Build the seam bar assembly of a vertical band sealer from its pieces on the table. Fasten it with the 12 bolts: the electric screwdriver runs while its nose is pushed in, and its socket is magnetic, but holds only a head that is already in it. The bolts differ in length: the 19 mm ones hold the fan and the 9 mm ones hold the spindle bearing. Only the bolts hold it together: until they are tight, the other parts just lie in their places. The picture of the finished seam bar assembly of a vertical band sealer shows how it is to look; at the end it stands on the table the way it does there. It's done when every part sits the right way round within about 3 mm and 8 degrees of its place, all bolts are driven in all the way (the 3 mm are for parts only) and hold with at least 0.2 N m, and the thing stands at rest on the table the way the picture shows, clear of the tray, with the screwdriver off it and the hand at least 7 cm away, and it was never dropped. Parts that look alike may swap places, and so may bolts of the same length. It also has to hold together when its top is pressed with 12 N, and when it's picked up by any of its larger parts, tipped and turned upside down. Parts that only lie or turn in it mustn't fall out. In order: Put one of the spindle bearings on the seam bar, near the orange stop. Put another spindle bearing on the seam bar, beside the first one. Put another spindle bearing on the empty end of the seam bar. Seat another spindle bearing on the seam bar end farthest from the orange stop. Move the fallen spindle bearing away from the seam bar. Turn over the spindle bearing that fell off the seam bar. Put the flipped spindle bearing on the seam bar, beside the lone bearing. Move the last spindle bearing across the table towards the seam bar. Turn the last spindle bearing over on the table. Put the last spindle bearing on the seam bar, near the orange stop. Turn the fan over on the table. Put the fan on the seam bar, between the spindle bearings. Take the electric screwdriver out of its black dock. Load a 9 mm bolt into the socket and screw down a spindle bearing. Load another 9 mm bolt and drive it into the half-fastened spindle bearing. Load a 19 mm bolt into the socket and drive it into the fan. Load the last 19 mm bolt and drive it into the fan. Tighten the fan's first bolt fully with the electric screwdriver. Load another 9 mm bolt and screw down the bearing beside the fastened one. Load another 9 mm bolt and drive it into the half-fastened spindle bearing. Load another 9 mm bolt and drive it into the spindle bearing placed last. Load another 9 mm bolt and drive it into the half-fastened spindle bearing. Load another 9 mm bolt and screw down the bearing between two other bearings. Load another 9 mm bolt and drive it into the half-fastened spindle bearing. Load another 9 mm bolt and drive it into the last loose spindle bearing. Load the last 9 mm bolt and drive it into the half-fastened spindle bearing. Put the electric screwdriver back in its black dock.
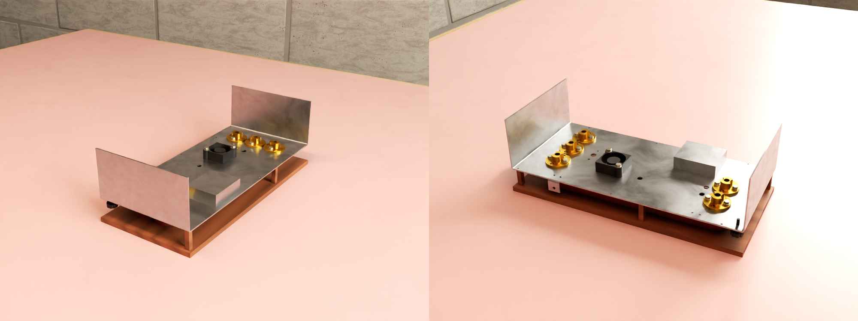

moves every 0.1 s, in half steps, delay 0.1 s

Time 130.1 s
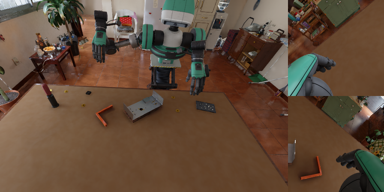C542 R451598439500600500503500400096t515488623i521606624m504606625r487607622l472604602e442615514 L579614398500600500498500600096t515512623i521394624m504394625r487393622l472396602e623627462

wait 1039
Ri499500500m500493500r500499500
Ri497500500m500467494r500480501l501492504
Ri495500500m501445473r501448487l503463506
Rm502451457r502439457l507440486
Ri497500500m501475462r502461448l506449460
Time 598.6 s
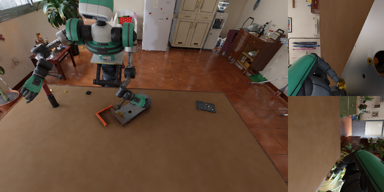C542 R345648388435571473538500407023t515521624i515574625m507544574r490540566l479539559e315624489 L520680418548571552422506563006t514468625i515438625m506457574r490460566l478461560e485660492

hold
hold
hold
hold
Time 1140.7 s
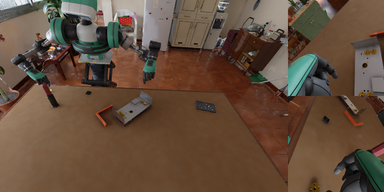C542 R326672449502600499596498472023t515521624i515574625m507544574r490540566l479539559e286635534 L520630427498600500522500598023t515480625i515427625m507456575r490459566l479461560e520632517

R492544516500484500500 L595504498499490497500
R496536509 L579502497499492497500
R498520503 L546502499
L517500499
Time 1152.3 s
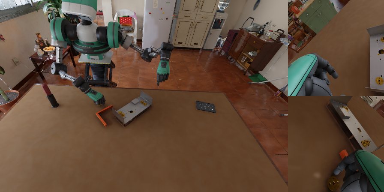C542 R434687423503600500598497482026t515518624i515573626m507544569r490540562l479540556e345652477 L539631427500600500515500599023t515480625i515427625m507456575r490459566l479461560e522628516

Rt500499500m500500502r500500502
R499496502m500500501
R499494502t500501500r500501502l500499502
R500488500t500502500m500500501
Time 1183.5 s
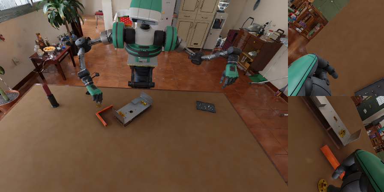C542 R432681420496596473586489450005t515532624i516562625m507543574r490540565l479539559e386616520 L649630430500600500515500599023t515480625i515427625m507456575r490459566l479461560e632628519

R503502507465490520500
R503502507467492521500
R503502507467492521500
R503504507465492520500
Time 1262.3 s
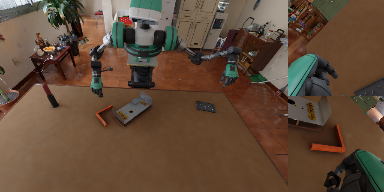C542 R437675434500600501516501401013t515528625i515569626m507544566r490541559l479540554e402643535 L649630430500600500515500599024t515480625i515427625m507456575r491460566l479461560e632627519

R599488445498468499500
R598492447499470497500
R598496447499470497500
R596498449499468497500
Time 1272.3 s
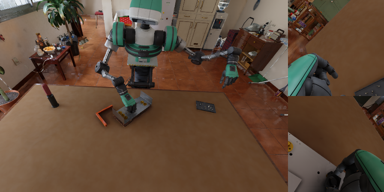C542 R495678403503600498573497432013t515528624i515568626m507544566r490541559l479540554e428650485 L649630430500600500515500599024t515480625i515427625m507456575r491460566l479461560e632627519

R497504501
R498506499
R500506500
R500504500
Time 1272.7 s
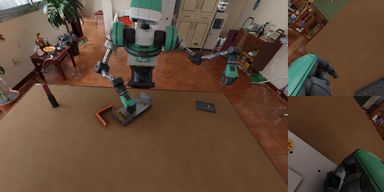C542 R495679403503600498573497432013t515528624i515568626m507544566r490541559l479540554e428650486 L649630430500600500515500599024t515480625i515427625m507456575r491460566l479461560e632627519

R500504500t501506499
Rt500504499i501495498
R500504500
hold
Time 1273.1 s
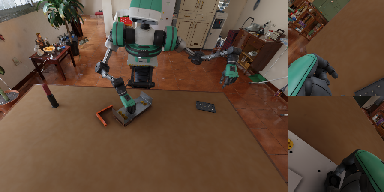C542 R495680403503600498573497432009t515531624i515565625m507544567r490542559l479540554e428650486 L649630430500600500515500599024t515480625i515427625m507456575r491460566l479461560e632627519

R499504502i500495499
hold
hold
hold
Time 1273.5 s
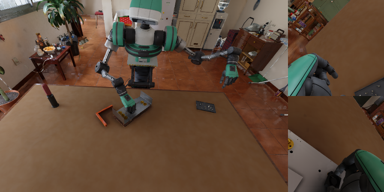C542 R495680403503600498573497432009t515531623i515566625m507544567r490542559l479540554e428650486 L649630430500600500515500599024t515480625i515427625m507456575r491460566l479461560e632627519

hold
hold
hold
hold
hold
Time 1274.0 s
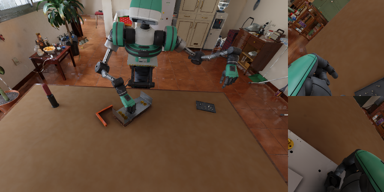C542 R495680403503600498573497432009t515531623i515565625m507544567r490542559l479540554e428650486 L649630430500600500515500599024t515480625i515427625m507456575r491460566l479461560e632627519

hold
hold
hold
hold
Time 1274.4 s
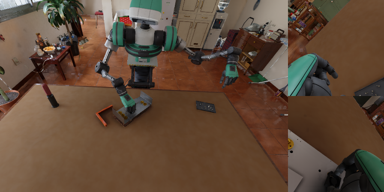C542 R495680403503600498573497432009t515531623i515565625m507544567r490542559l479540554e428650486 L649630430500600500515500599024t515480625i515427625m507456575r491460566l479461560e632627519

hold
hold
hold
hold
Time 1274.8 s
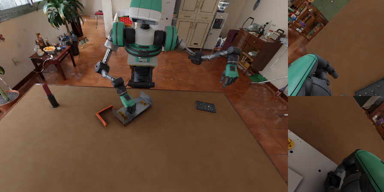C542 R495680403503600498573497432009t515531623i515565625m507544567r490542559l479540554e428650486 L649630430500600500515500599024t515480625i515427625m507456575r491460566l479461560e632627519

hold
hold
hold
hold
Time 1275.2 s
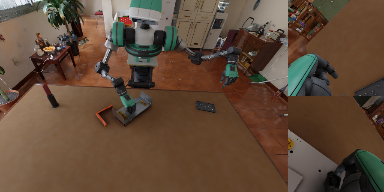C542 R495680403503600498573497432009t515531623i515565625m507544567r490542559l479540554e428650486 L649630430500600500515500599024t515480625i515427625m507456575r491460566l479461560e632627519

hold
hold
hold
hold
hold
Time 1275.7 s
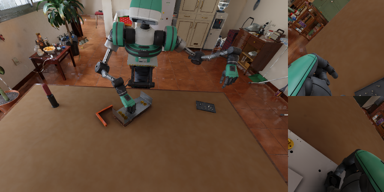C542 R495680403503600498573497432009t515531623i515565625m507544567r490542559l479540554e428650486 L649630430500600500515500599024t515480625i515427625m507456575r491460566l479461560e632627519

hold
hold
hold
hold
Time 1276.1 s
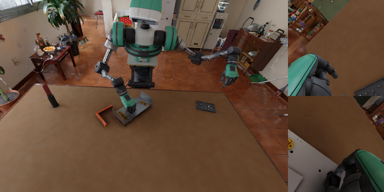C542 R495680403503600498573497432009t515531623i515565625m507544567r490542559l479540554e428650486 L649630430500600500515500599024t515480625i515427625m507456575r491460566l479461560e632627519

hold
hold
hold
hold
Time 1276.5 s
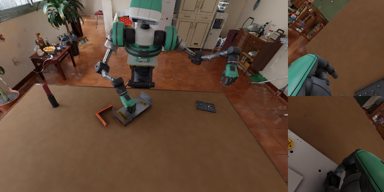C542 R495680403503600498573497432009t515531623i515565625m507544567r490542559l479540554e428650486 L649630430500600500515500599024t515480625i515427625m507456575r491460566l479461560e632627519

hold
hold
hold
hold
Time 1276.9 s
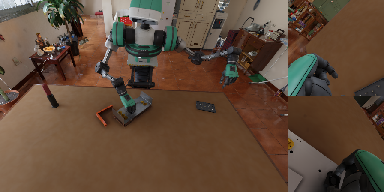C542 R495680403503600498573497432009t515531623i515565625m507544567r490542559l479540554e428650486 L649630430500600500515500599024t515480625i515427625m507456575r491460566l479461560e632627519

hold
hold
hold
hold
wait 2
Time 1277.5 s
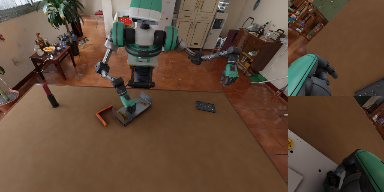C542 R495680403503600498573497432009t515531623i515565625m507544567r490542559l479540554e428650486 L649630430500600500515500599024t515480625i515427625m507456575r491460566l479461560e632627519

hold
hold
hold
hold
hold
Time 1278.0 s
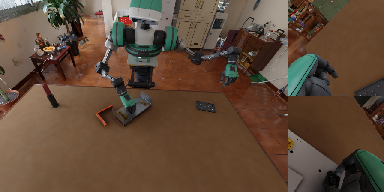C542 R495680403503600498573497432009t515531623i515565625m507544567r490542559l479540554e428650486 L649630430500600500515500599024t515480625i515427625m507456575r491460566l479461560e632627519

hold
hold
hold
hold
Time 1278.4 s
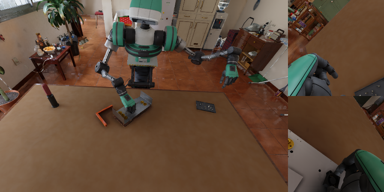C542 R495680403503600498573497432009t515531623i515565625m507544567r490542559l479540554e428650486 L649630430500600500515500599024t515480625i515427625m507456575r491460566l479461560e632627519

hold
hold
hold
hold
hold
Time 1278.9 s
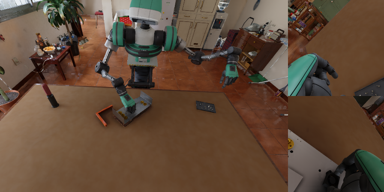C542 R495680403503600498573497432009t515531623i515565625m507544567r490542559l479540554e428650486 L649630430500600500515500599024t515480625i515427625m507456575r491460566l479461560e632627519

hold
hold
hold
hold
hold
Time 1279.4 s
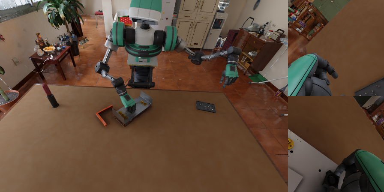C542 R495680403503600498573497432009t515531624i515565625m507544566r490542559l479540554e428650486 L649630430500600500515500599024t515480625i515427625m507456575r491460566l479461560e632627519

hold
hold
hold
hold
hold
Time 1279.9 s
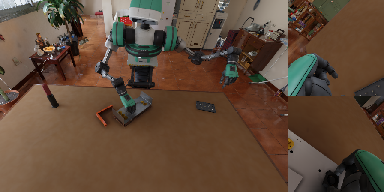C542 R495680403503600498573497432009t515531624i515565625m507544566r490542559l479540554e428650486 L649630430500600500515500599024t515480625i515427625m507456575r491460566l479461560e632627519

hold
hold
hold
hold
hold
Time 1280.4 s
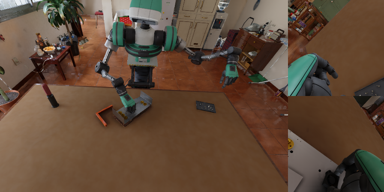C542 R495680403502600498573497432009t515531624i515565625m507544566r490542559l479540554e428650486 L649630430500600500515500599024t515480625i515427625m507456575r491460566l479461560e632627519

hold
hold
hold
hold
Ri501495499
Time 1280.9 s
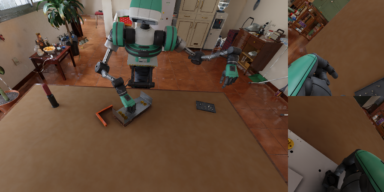C542 R495680403502600498573497432009t515531623i515565625m507544567r490542559l479540554e428650486 L649630430500600500515500599024t515480625i515427625m507456575r491460566l479461560e632627519

hold
R500500500
R501498498
R499496497499502497500
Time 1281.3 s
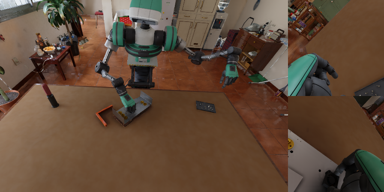C542 R495680403502600498573497432009t515531624i515565625m507544567r490542559l479540554e428650486 L649630430500600500515500599024t515480625i515427625m507456575r491460566l479461560e632627519

R499496497499504497500
R498500499
R500502500
R500504500
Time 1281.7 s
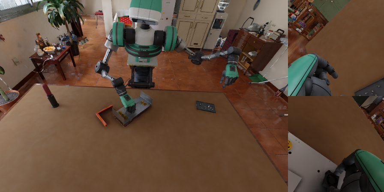C542 R495680403504600498572496431009t515530624i515565625m507544566r489542559l479540554e428651487 L649630430500600500515500599024t515480625i515427625m507456575r491460566l479461560e632627519

R500504500
hold
hold
R500504500
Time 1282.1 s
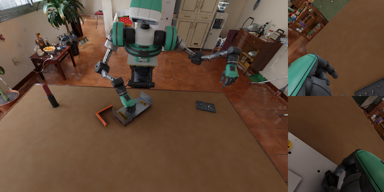C542 R495680403504600498572496431009t515530624i515565625m507544566r490542559l479540554e428651487 L649630430500600500515500599024t515480625i515427625m507456575r491460566l479461560e632627519

hold
hold
hold
hold
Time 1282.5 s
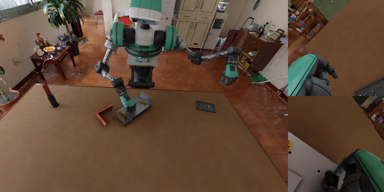C542 R495680403504600498572496431009t515531624i515565625m507544567r490542559l479540554e428651487 L649630430500600500515500599024t515480625i515427625m507456575r491460566l479461560e632627519

hold
hold
hold
hold
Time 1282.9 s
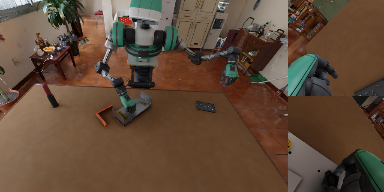C542 R495680403503600498572496431009t515530624i515565625m507544566r490542559l479540554e428651487 L649630430500600500515500599024t515480625i515427625m507456575r491460566l479461560e632627519

hold
hold
hold
hold
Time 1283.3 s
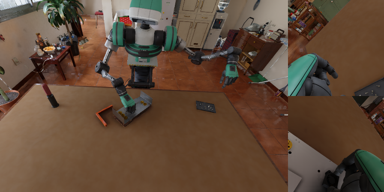C542 R495680403503600498572496431009t515530624i515565625m507544566r490542559l479540554e428651487 L649630430500600500515500599024t515480625i515427625m507456575r491460566l479461560e632627519

hold
hold
hold
hold
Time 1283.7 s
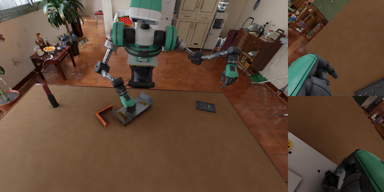C542 R495680403503600498572496431009t515530624i515565625m507544566r490542559l479540554e428651487 L649630430500600500515500599024t515480625i515427625m507456575r491460566l479461560e632627519

hold
hold
hold
hold
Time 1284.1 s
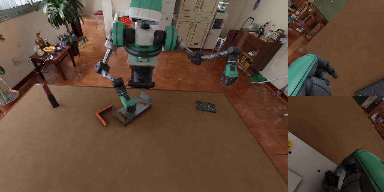C542 R495680403503600498572496431009t515530624i515565625m507544567r490542559l479540554e428651487 L649630430500600500515500599024t515480625i515427625m507456575r491460566l479461560e632627519

hold
hold
hold
hold
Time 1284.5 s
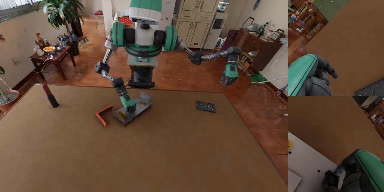C542 R495680403503600498572496431009t515530624i515565625m507544566r490542559l479540554e428651487 L649630430500600500515500599024t515480625i515427625m507456575r491460566l479461560e632627519

hold
hold
hold
hold
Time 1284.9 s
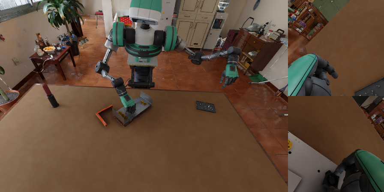C542 R495680403503600498572496431009t515530624i515565625m507544566r490542559l479540554e428651487 L649630430500600500515500599024t515480625i515427625m507456575r491460566l479461560e632627519

hold
hold
hold
hold
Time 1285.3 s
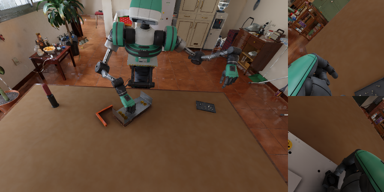C542 R495680403503600498572496431009t515531624i515565625m507544567r490542559l479540554e428651487 L649630430500600500515500599024t515480625i515427625m507456575r491460566l479461560e632627519

hold
hold
hold
hold
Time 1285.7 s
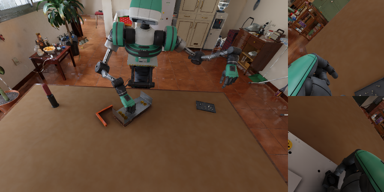C542 R495680403503600498572496431009t515530624i515565625m507544567r490542559l479540554e428651487 L649630430500600500515500599024t515480625i515427625m507456575r491460566l479461560e632627519

hold
hold
hold
hold
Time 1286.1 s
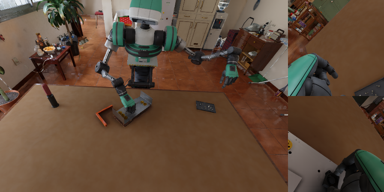C542 R495680403503600498572496431009t515530624i515565625m507544566r490542559l479540554e428651487 L649630430500600500515500599024t515480625i515427625m507456575r491460566l479461560e632627519

hold
hold
hold
hold
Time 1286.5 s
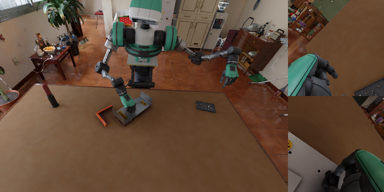C542 R495680403503600498572496431009t515531624i515565625m507544566r490542559l479540554e428651487 L649630430500600500515500599024t515480625i515427625m507456575r491460566l479461560e632627519

hold
hold
hold
hold
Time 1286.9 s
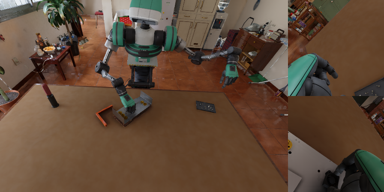C542 R495680403503600498572496431009t515530624i515565625m507544567r490542559l479540554e428651487 L649630430500600500515500599024t515480625i515427625m507456575r491460566l479461560e632627519

hold
R500500500
R498498499
R497496498500504500500
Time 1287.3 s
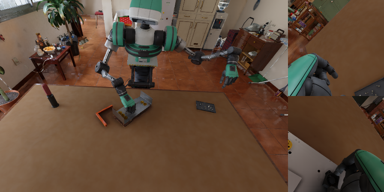C542 R495680403503600498572496431009t515530624i515565625m507544567r490542559l479540554e428651487 L649630430500600500515500599024t515480625i515427625m507456575r491460566l479461560e632627519

R495496497500510500500
R498498496
R499502497
hold
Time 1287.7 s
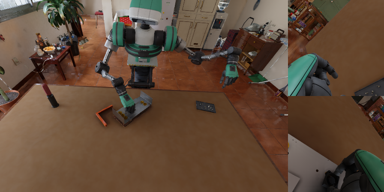C542 R494680402503600498569497428009t515530624i515565625m507544566r489542559l479540554e428651487 L649630430500600500515500599024t515480625i515427625m507456575r491460566l479461560e632627519

R500502500
hold
hold
hold
